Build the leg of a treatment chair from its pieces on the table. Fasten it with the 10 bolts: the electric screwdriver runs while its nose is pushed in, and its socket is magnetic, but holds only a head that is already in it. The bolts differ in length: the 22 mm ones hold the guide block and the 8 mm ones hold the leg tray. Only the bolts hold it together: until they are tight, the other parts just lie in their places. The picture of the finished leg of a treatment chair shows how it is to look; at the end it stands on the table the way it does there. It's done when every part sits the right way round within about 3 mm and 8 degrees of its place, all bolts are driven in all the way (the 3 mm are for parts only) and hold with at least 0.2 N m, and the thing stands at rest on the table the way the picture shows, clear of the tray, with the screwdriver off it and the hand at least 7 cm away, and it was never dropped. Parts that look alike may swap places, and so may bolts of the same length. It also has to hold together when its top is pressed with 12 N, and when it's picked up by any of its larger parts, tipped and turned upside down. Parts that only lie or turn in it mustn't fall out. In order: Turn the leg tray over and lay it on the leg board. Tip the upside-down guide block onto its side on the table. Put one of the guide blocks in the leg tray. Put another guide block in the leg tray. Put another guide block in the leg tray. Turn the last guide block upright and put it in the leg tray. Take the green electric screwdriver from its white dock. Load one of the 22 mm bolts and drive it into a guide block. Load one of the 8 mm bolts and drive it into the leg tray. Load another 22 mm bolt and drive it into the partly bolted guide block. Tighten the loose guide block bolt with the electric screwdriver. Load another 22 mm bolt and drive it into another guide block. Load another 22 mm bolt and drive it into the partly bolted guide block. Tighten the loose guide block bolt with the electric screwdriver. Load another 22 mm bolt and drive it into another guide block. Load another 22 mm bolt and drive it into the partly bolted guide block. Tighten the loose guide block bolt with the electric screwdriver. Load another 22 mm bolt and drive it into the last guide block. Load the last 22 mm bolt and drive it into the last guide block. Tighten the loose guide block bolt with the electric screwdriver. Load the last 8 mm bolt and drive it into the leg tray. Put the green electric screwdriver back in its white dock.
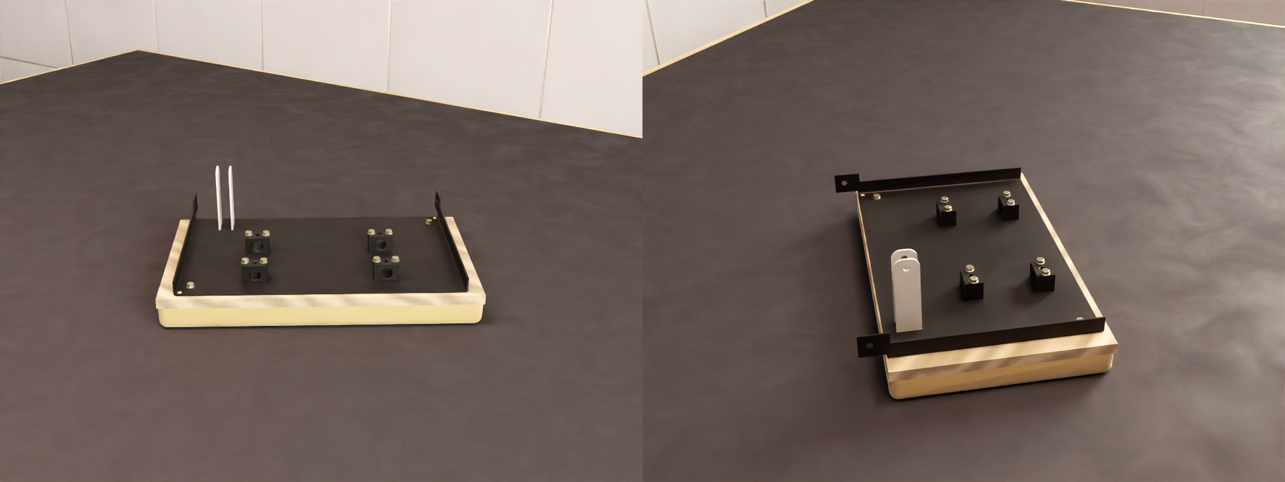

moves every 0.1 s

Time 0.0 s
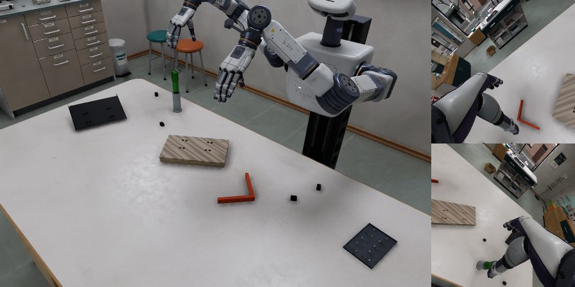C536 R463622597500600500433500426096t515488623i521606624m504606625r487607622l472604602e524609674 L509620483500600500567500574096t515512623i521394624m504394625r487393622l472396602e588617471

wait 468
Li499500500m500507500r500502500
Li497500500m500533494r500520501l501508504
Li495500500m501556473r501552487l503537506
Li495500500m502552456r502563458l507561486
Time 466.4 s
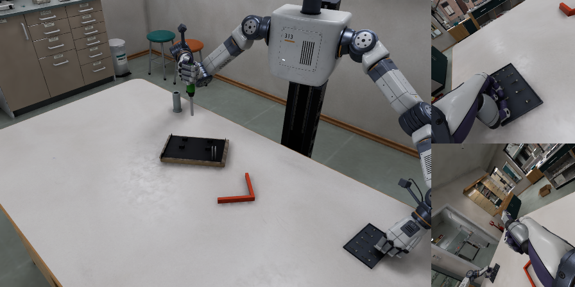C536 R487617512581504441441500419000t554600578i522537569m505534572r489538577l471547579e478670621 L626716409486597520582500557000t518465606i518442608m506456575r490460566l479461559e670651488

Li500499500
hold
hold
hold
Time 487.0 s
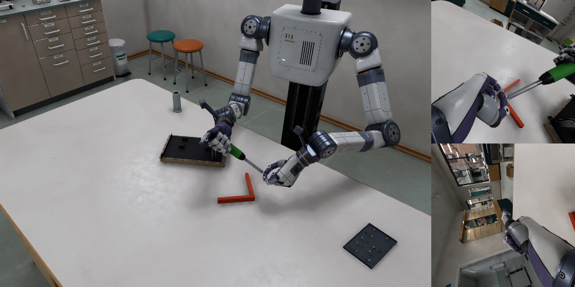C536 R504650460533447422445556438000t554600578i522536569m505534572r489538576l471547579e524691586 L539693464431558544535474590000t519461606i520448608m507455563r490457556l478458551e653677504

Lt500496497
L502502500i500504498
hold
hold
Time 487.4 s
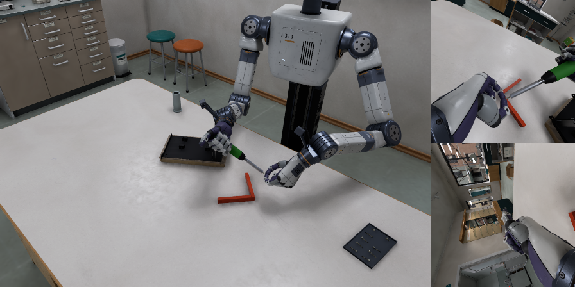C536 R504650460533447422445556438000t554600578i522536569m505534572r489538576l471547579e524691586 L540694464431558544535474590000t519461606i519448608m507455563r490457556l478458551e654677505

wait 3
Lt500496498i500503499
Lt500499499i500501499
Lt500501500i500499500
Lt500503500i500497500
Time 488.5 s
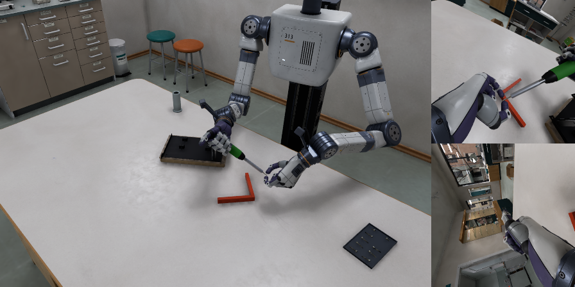C536 R504649460533447422445556438000t554600578i522536569m505534572r489538576l471547579e524691586 L540694464431558544535474590005t518468607i518440608m507456565r490457558l478459552e654677505

Lm500500506r500502506l501502506
Lm500500506r500500504
L501500500r500499503l501500504
Lr500500502l500500502
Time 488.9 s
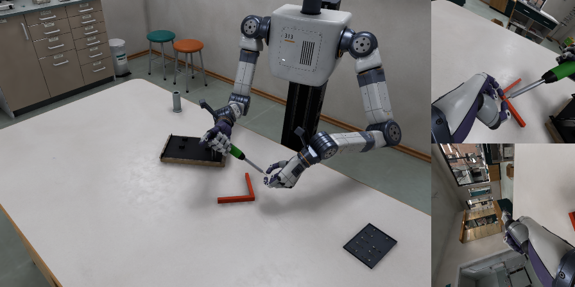C536 R504649460533447422445556438000t554600578i522536569m505534572r489538576l471547579e524691586 L540694464431558544535474590006t518468606i518439608m507456573r490459564l479461558e654677505

hold
Lr500501501
Lr500500501
hold
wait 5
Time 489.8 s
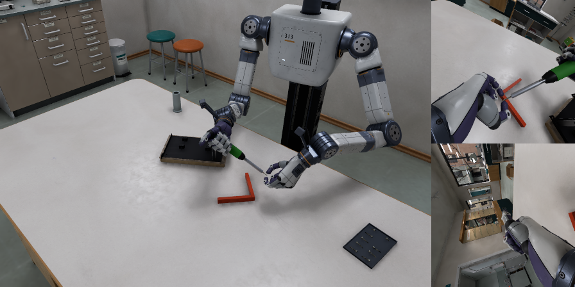C536 R504650460533447422445556438000t554600578i522536569m505534572r489538576l471547579e524691586 L541694464431558544535474590006t518468606i518439608m507456574r490460566l479461559e654677505

hold
hold
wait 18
R499499500 L501500500
R496496501 L503499499
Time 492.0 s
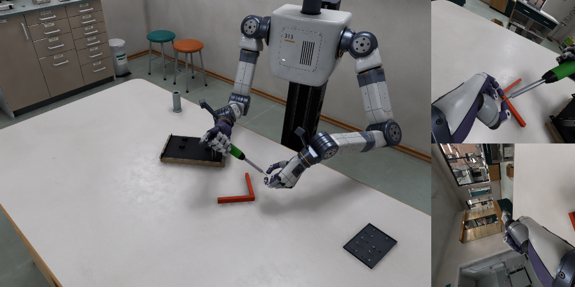C536 R504650460533447422445556438000t554600578i522536569m505534572r489538576l471547579e524691586 L541694464431558544535474590006t518468606i518439608m507456574r490460566l479461559e654677505

R491492502 L507497497
R485487505501500501500 L512494494e511493496
R480482510502499503500e468494507 L518494490499500498500
R473476519504498507500e447489517 L528495485497500495500
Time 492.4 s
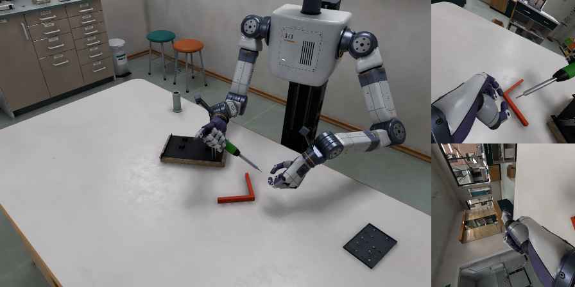C536 R500646461534448422444556439000t554600578i522536569m505534572r489538576l471547579e518689587 L544693463431558544535474590006t518468606i518439608m507456574r490460566l479461559e658675503

R468471527505497511500 L536497482495500492500t500499500i500501500
R467469534505496513500 L543498478493500490500t500495498i501505498m500501499r500500499l500500499
R469467537505495515500e435471535 L547499476492500488500t501489495i502510495m500500497r500500497l501500497
R471468540504494516500 L549500475492500488500t502485492i503514492
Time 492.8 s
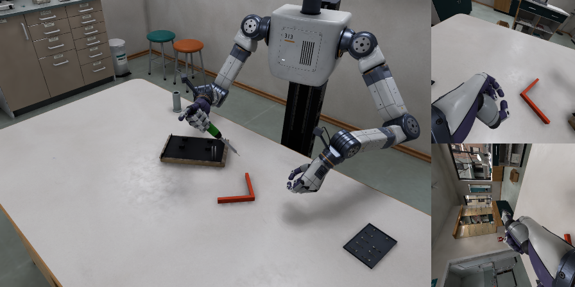C536 R487635473545460420438550439000t554600578i522536569m505534572r489538576l471547579e494682598 L561692453439570538531477592000t518463605i519443606m507456572r490460565l479461558e668669501

R472471542503493518500 L548500475493500488500t501489495i501510495m500500497r500500497
R475477545502491519500 L549500475493499487500t499505504i498494505m499500500r500500499
R478484547501490521500 L548500475492499487500m499500504r500500502l500500503
R484494546499489521500 L546501477493500488500i499494503m500500502
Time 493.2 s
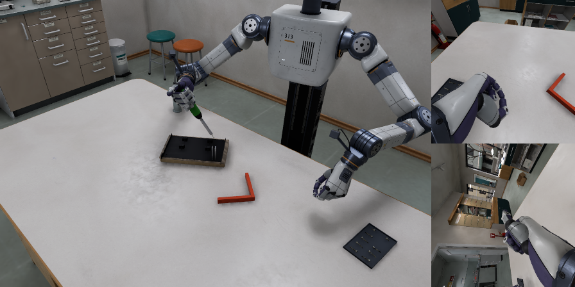C536 R478626491562476425434536434000t554600578i522536569m505534572r489538576l471547579e472663618 L580693443452582530527482595000t518462605i519444607m506456571r490460563l479461557e678660500

R488503544498489520500e494482542 L543501479493500489500t500503501m500500502
R493511544496488520500 L544501478493500489500m500500501r500500502
R497519545494486522500 L546501476493500488500
R500525541493487520500 L547501476493500487500
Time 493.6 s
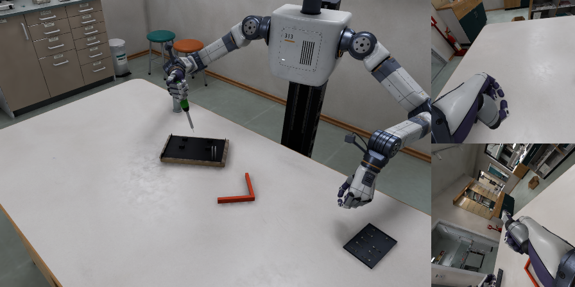C536 R476630508577493437438515423000t554600578i522537569m505534572r489538576l471547579e473660633 L598693434465591522525487596001t518464606i518441608m506456574r490460566l479461560e686653500

R502529533493489516500 L547501476492500487500
R502531520495492510500 L547501476492500487500
R501532509498496505500 L548502475492499487500
R500529502500498502500 L549502475492499487500
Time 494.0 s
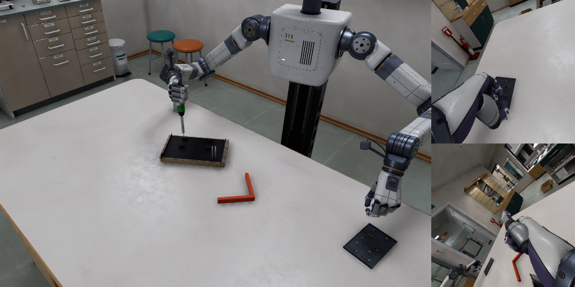C536 R476641518584501446446500416000t554600578i522537569m505534572r489538576l471547579e482669635 L617694424481598512523493597001t518465606i518441608m506456574r490460566l479461560e691646501

R500522500 L549502475492500488500
R501512500 L544503478493500489500
R501505500500500501500 L539507481494500490500
L526515488496500493500
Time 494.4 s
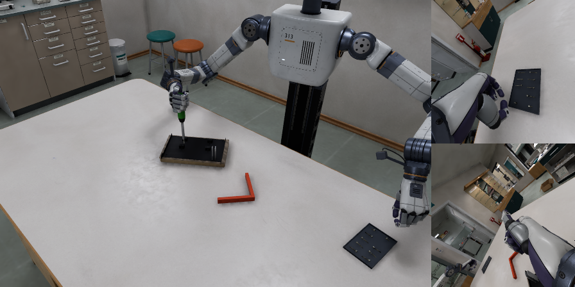C536 R477648518584501446446500416000t554600578i522537569m505534572r489538576l471547579e485672635 L635696415496600502522499598001t518465606i518441608m506456574r490460566l479461560e695641502

L514522493497500496500
L504523498e497507500
L501519499
L500510500
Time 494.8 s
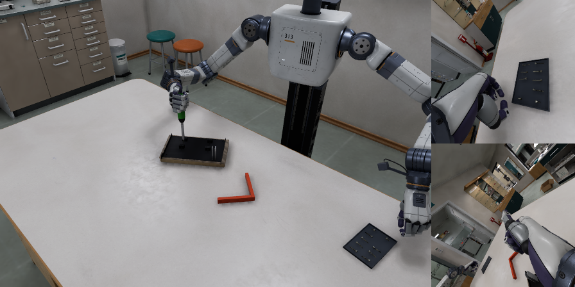C536 R477648518584501446446500416000t554600578i522537569m505534572r489538576l471547579e485672635 L639703413500600500522500598001t518465606i518441608m506456574r490460566l479461560e695643502

R500499501
hold
hold
hold
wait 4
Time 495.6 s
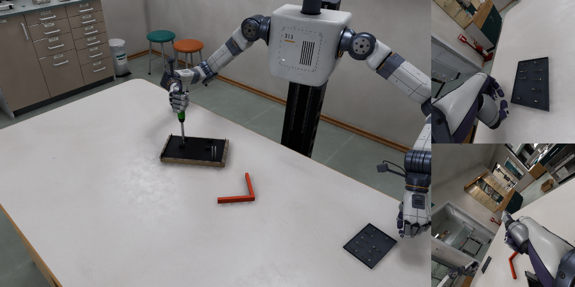C536 R476648518584501446446500416000t554600578i522537569m505534572r489538576l471547579e485672635 L638704413500600500522500598001t518465606i518441608m506456574r490460566l479461560e694644502

hold
hold
hold
hold
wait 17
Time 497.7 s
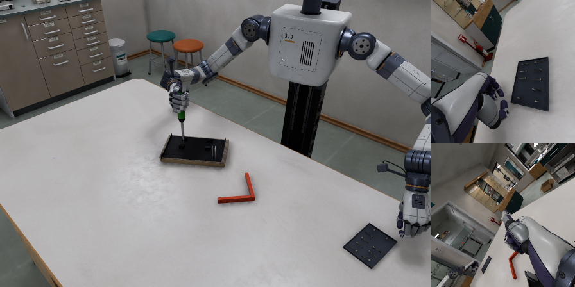C536 R476648518584501446446500416000t554600578i522537569m505534572r489538576l471547579e485672635 L638704413500600500522500598001t518465606i518441608m506456574r490460566l479461560e694644502

hold
hold
hold
hold
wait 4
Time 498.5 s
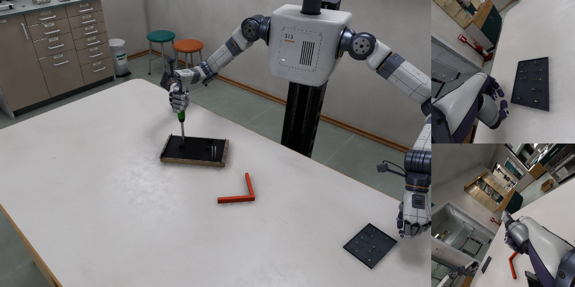C536 R476648518584501446446500416000t554600578i522537569m505534572r489538576l471547579e485672635 L638704413500600500522500598001t518465606i518441608m506456574r490460566l479461560e694644502

hold
hold
hold
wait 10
R500502500
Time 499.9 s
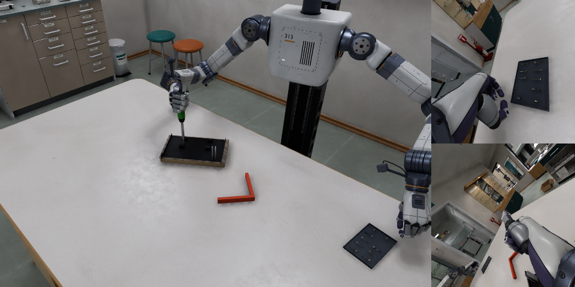C536 R476648518584501446446500416000t554600578i522537569m505534572r489538576l471547579e485672635 L638704413500600500522500598001t518465606i518441608m506456574r490460566l479461560e694644502

R499504499
hold
hold
hold
hold
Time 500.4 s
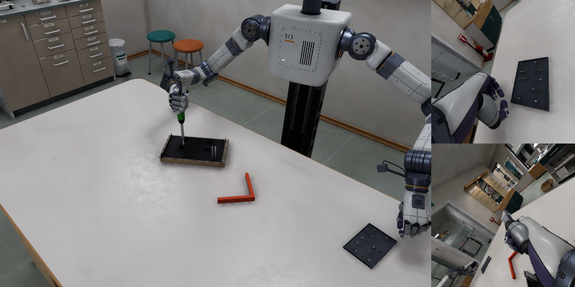C536 R476649518584501446446500416000t554600578i522537569m505534572r489538576l471547579e485673635 L638704413500600500522500598001t518465606i518441608m506456574r490460566l479461560e694644502

hold
hold
hold
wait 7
R500500500
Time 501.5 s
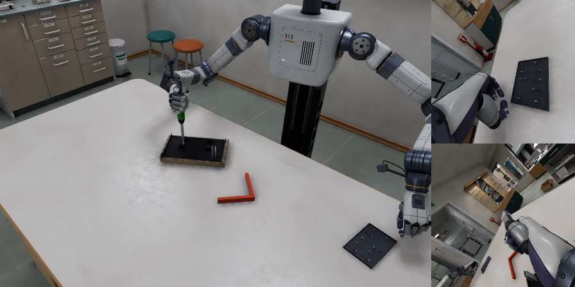C536 R476649518584501446446500416000t554600578i522537569m505534572r489538576l471547579e485673635 L638704413500600500522500598001t518465606i518441608m506456574r490460566l479461560e694644502

R500501501500500501500
R501502502499500502500
R501502502
R501502501
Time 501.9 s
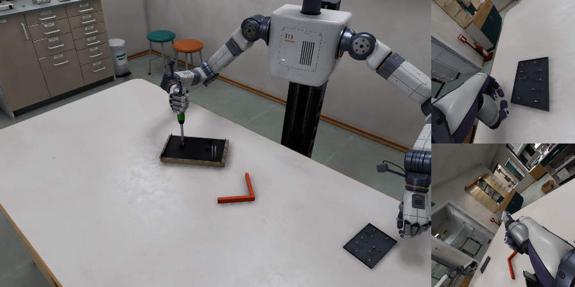C536 R476650518584502446446498416000t554600578i522537569m505534572r489538576l471547579e486674635 L638704413500600500522500598001t518465606i518441608m506456574r490460566l479461560e694644502

R501501500
R501502500
hold
R500502500
R499502500
hold
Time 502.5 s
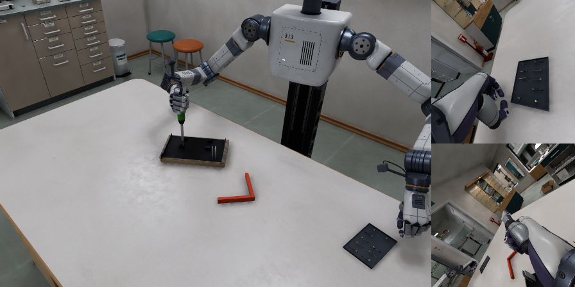C536 R477650518584503446446498416000t554600578i522537569m506534572r489538576l471547579e486673635 L639704413500600500522500598001t518465606i518441608m506456574r490460566l479461560e694644502

hold
hold
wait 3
Re511511491
hold
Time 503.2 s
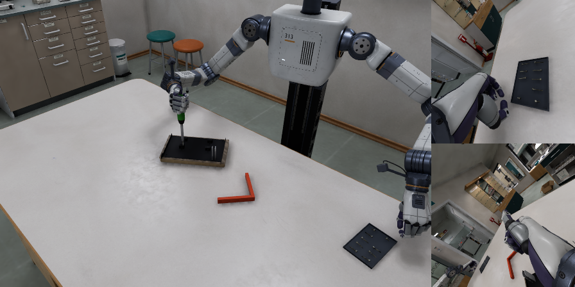C536 R477650518584503446446498416000t554600578i522537569m506534572r489538576l471547579e487674634 L638704413500600500522500598001t518465606i518441608m506456574r490460566l479461560e694644502

hold
L500501500
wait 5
R500501500
R500500500
R500499499
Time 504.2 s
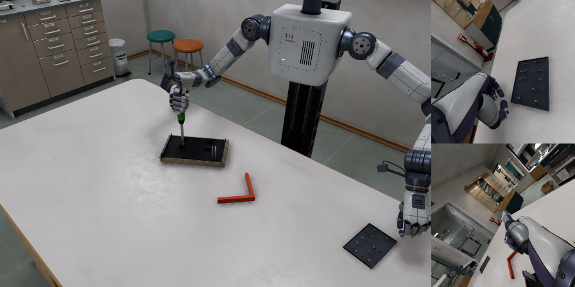C536 R477650518584503446446498416000t554600578i522537569m506534572r489538576l471547579e488676633 L639705413500600500522500598001t518465606i518441608m506456574r490460566l479461560e694644502

R501499499
R502499498
hold
L500500500
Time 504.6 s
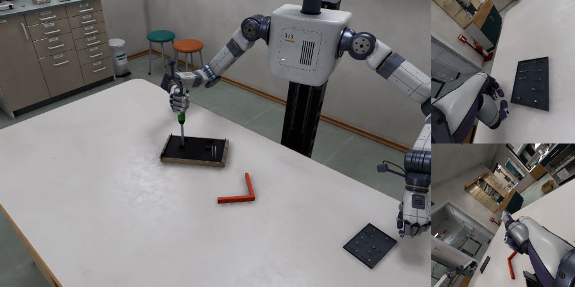C536 R477650518584502446446498416000t554600578i522537569m505534572r489538576l471547579e488676632 L638705413500600500522500598001t518465606i518441608m506456574r490460566l479461560e694644502

hold
hold
hold
R500500501
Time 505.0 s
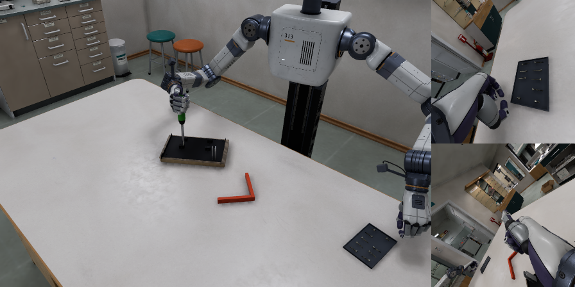C536 R477650518584502446446498416000t554600578i522537569m505534572r489538576l471547579e488676632 L638705413500600500522500598001t518465606i518441608m506456574r490460566l479461560e694644502

R499501502
R499501502
R500501502
R500501501
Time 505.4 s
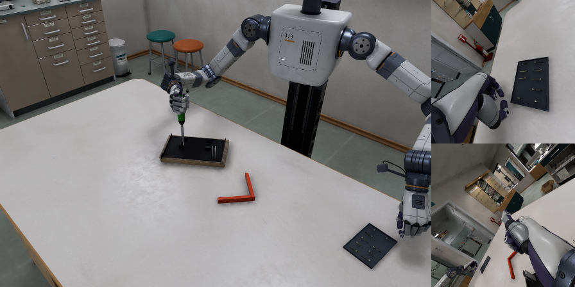C536 R477650518584502446446498416000t554600578i522537569m505534572r489538576l471547579e489676633 L638705413500600500522500598001t518465606i518441608m506456574r490460566l479461560e694644502

R500501501
R500501500
R500502500
hold
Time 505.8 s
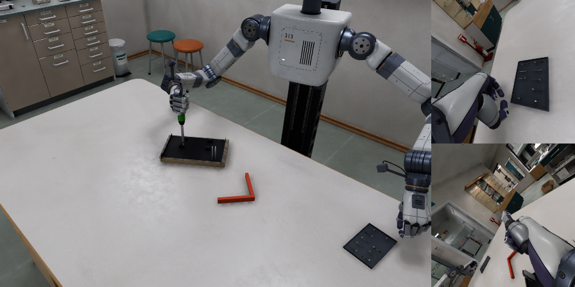C536 R477651519584502446446498416000t554600578i522537569m505534572r489538576l471547579e489677633 L638705413500600500522500598001t518465606i518441608m506456574r490460566l479461560e694644502

hold
hold
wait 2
Re505506494
hold
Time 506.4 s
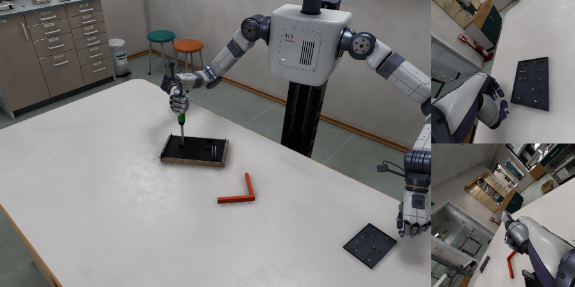C536 R477651519584502446446498416000t554600578i522537569m505534572r489538576l471547579e490677632 L638705413500600500522500598001t518465606i518441608m506456574r490460566l479461560e694644502

hold
hold
R500499500
hold
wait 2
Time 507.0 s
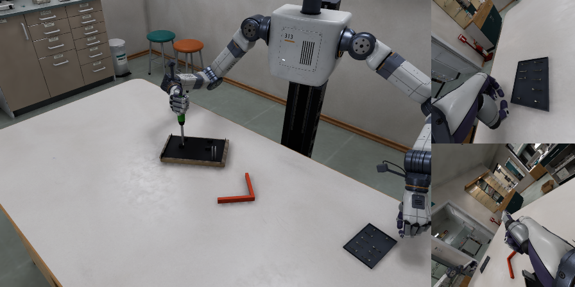C536 R477651518584502446446498416000t554600578i522537569m505534572r489538576l471547579e491678631 L638705413500600500522500598001t518465606i518441608m506456574r490460566l479461560e694644502

hold
hold
R500501500
R501502499
R502504499
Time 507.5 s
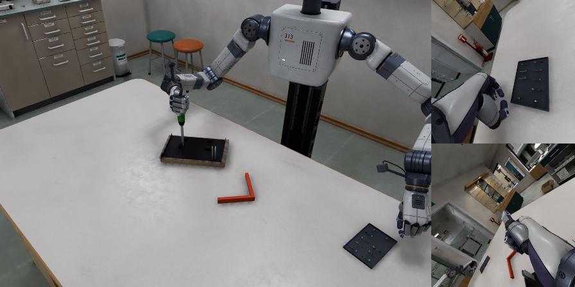C536 R476651518584502446446498416000t554600578i522537569m505534572r489538576l471547579e491679631 L638705413500600500522500598001t518465606i518441608m506456574r490460566l479461560e694644502

R502504499
R501504499
hold
hold
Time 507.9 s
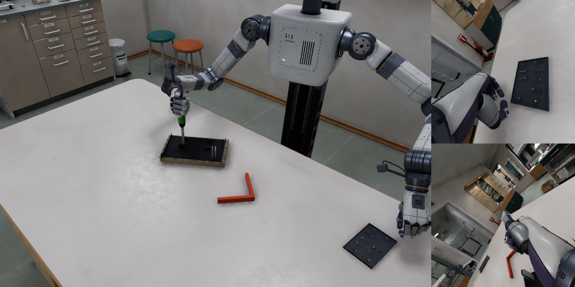C536 R477653518584502446446498416000t554600578i522537569m505534572r489538576l471547579e492679631 L638705413500600500522500598001t518465606i518441608m506456574r490460566l479461560e694644502

hold
hold
hold
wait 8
R500499501500500500500
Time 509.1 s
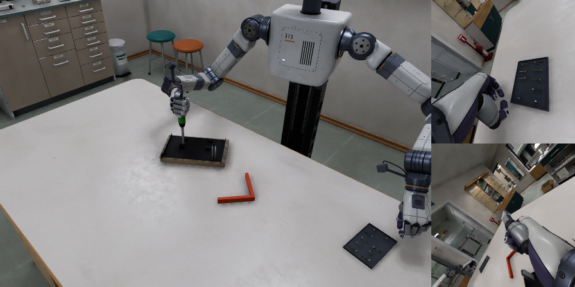C536 R477653518584502446446498416000t554600578i522537569m505534572r489538576l471547579e492679631 L638705413500600500522500598001t518465606i518441608m506456574r490460566l479461560e694644502

R500498503499500500500
hold
R501498501
hold
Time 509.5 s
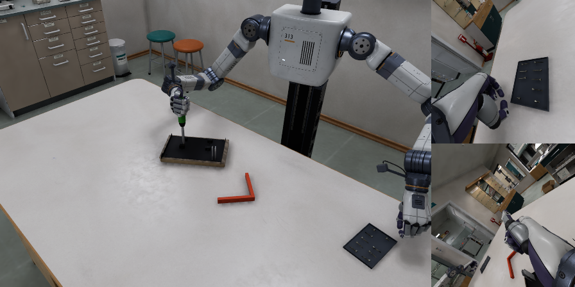C536 R477652519584501446446497416000t554600578i522537569m505534572r489538576l471547579e492679631 L638705413500600500522500598001t518465606i518441608m506456574r490460566l479461560e694644502

R501498501
hold
R500499502
R499499501
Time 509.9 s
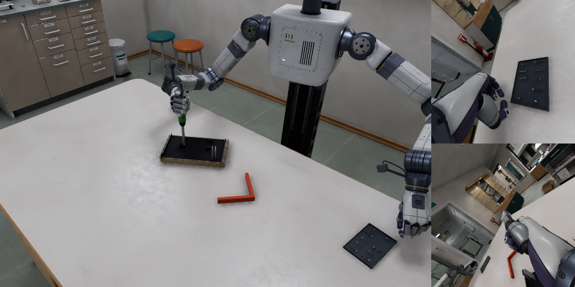C536 R477652519584501446446497416000t554600578i522537569m505534572r489538576l471547579e492679631 L638705413500600500522500598001t518465606i518441608m506456574r490460566l479461560e694644502

R498499500
R498498499
R500499498
hold
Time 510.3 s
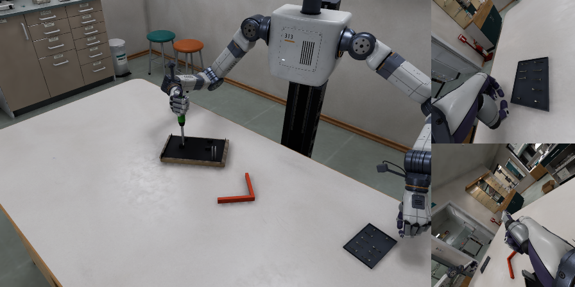C536 R477652519584501446446497416000t554600578i522537569m505534572r489538576l471547579e492679631 L638705413500600500522500598001t518465606i518441608m506456574r490460566l479461560e694644502

R502499499
R502498500
R502498501
R500498502
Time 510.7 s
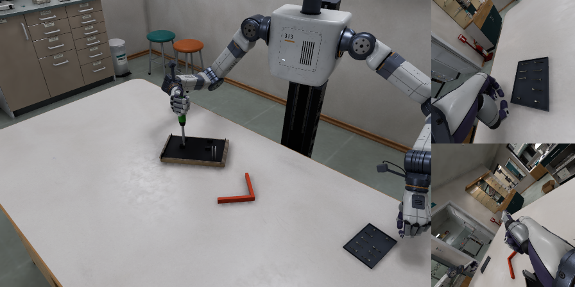C536 R477652519584501446446497416000t554600578i522537569m505534572r489538576l471547579e492679631 L638705413500600500522500598001t518465606i518441608m506456574r490460566l479461560e694644502

R499498501
hold
hold
hold
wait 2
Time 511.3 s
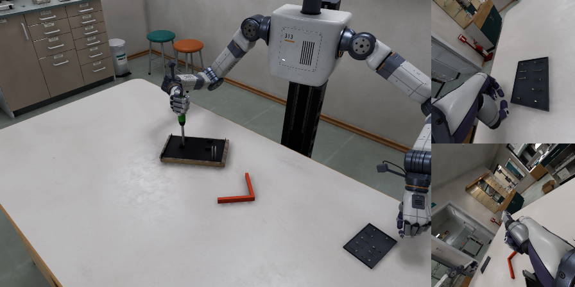C536 R477651519584501446446497416000t554600578i522537569m505534572r489538576l471547579e492679631 L638705413500600500522500598001t518465606i518441608m506456574r490460566l479461560e694644502

Re509508491
hold
hold
hold
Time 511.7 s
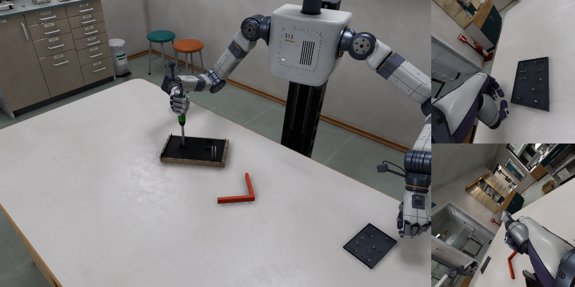C536 R477651519584501446446497416000t554600578i522537569m505534572r489538576l471547579e494681628 L638705413500600500522500598001t518465606i518441608m506456574r490460566l479461560e694644502

hold
hold
hold
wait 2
R500497500
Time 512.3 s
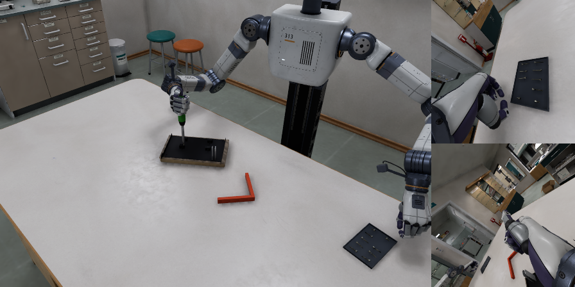C536 R477651519584501446446497416000t554600578i522537569m505534572r489538576l471547579e494681628 L638705413500600500522500598001t518465606i518441608m506456574r490460566l479461560e694644502

R500494500
R500491500
R500490500
R500490500
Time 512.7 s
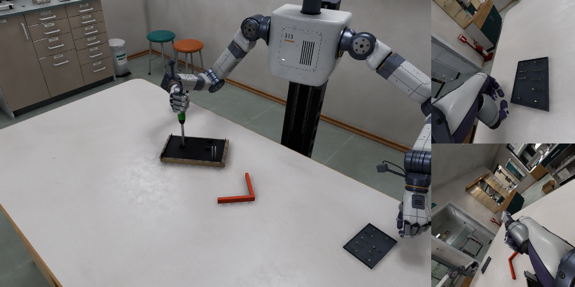C536 R477649519584501446446497416000t554600578i522537569m505534572r489538576l471547579e493680628 L638705413500600500522500598001t518465606i518441608m506456574r490460566l479461560e694644502

R500490500
R501492501
hold
R500498500
